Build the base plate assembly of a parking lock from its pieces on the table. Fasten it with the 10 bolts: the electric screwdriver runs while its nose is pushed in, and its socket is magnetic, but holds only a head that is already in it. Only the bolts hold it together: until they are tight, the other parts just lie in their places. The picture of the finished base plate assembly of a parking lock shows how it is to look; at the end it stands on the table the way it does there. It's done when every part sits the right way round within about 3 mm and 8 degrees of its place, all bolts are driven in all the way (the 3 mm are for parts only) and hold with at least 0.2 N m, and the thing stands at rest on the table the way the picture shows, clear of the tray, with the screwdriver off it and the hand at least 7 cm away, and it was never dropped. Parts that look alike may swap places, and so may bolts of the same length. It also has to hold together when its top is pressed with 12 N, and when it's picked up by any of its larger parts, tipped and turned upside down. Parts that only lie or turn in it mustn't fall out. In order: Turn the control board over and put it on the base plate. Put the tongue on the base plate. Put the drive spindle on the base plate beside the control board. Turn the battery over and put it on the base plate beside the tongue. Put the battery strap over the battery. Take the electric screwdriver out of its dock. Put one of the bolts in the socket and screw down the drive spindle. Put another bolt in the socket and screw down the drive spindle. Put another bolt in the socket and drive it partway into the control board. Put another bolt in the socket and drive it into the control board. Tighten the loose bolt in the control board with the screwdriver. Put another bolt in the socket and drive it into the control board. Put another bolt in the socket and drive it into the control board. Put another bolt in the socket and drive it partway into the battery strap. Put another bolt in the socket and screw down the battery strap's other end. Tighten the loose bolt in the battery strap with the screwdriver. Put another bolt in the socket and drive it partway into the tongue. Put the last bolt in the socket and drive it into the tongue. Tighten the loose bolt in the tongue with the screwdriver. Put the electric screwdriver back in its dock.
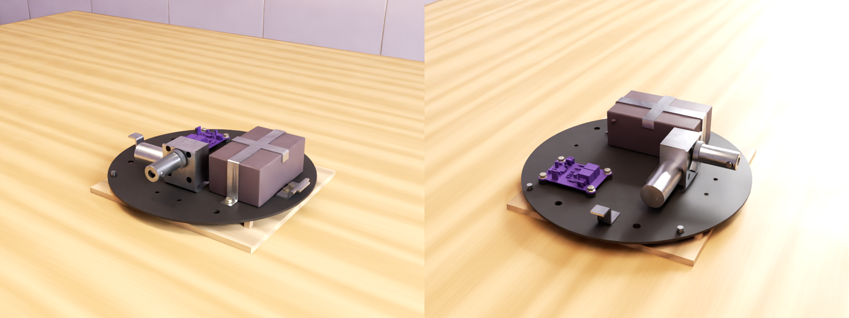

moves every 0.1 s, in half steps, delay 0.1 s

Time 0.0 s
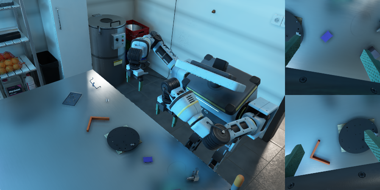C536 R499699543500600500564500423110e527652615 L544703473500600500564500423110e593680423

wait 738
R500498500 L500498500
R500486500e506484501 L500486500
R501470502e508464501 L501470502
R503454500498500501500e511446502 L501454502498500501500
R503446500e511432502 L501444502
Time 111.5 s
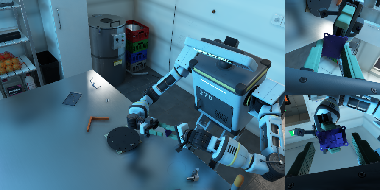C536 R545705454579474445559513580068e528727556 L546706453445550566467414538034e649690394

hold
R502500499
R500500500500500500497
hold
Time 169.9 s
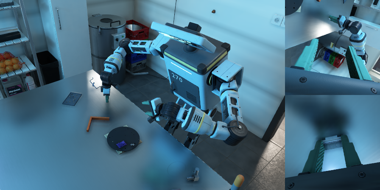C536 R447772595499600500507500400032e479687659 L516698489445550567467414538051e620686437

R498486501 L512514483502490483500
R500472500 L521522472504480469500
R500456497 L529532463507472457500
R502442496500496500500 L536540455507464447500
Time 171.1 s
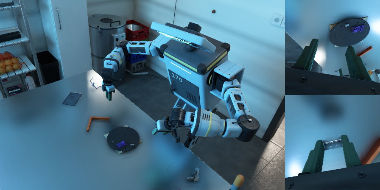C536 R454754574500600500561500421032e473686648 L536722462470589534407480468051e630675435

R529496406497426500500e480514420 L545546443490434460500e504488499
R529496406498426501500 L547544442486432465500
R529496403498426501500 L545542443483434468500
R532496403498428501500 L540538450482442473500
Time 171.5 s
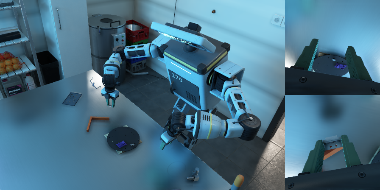C536 R460753553501600498594499465032e469690630 L546731450486598515431501427051e631673434

R531494404497428500500 L530530460486452481500
R530494407497426500500e499498413 L521520474490466487500
R531498412497428502500 L514510485494480492500
R528502421497436502500 L505504494496492495500
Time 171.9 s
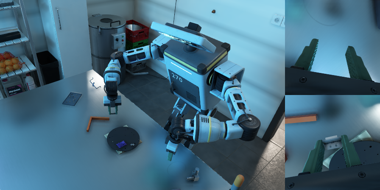C536 R467752532502600498598498520032e468692610 L553738441498600502462501407051e631674434

R523512435497448500500
R515528454497464500500
R508540471498478501500 L500500500
R502544486
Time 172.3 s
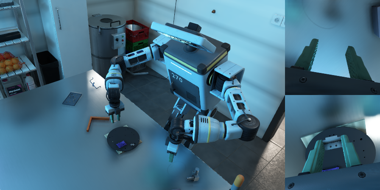C536 R471754519503600497584499554032e470693596 L554739440500600500466500406051e630674434

R499538496
R499528498
R498518501
R498508501
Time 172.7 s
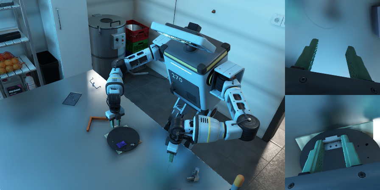C536 R472763516502600497580500560032e472697594 L554739440500600500465500406051e630674434

hold
hold
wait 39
R500502500499500498500
R498506501498500497500
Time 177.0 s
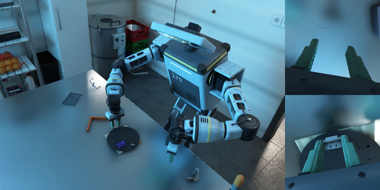C536 R472764516502600497580500560032e472697594 L554739440500600500465500406051e630674434

R497510502496500498500
R498512501
R500510500
R502510499
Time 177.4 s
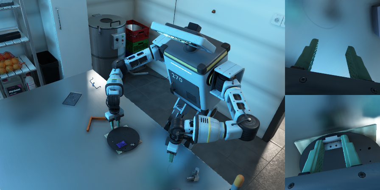C536 R471765516503600495580500560032e472698595 L554739440500600500465500406051e630674434

R502510499
R500510500
R500510500e500496497
R500510500
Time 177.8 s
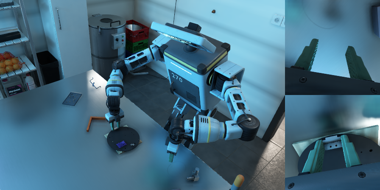C536 R471768516503600495580501560032e473699595 L554739440500600500465500406051e630674434

R500500500
hold
hold
hold
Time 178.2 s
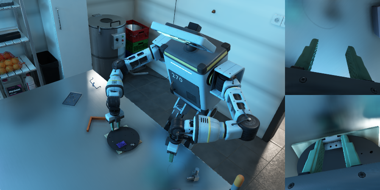C536 R471768516503600495580501560032e473699595 L554739440500600500465500406051e630674434

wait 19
R500500500500500500514
R500500500500500500508
hold
hold
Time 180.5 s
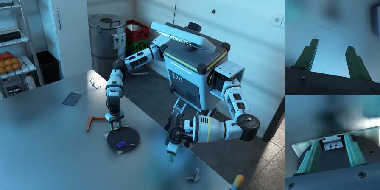C536 R471768516503600495580501560040e473699595 L554739440500600500465500406051e630674434

hold
R499494498
R499486498
R500470500
R500454503
